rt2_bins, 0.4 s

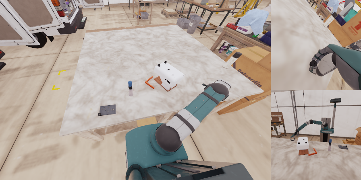R 413 -666 26, 0 0 -100, 45 -89 0, 20, tips 16 30 124, 24 65 125, 7 65 125. Base. Camera 13 160 801, 59 -10 -80, -17 -99 0

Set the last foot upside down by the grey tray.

0 147 162 170 128 128 140 242 128 128 128 128 128 128 128 128 128 128 128 128
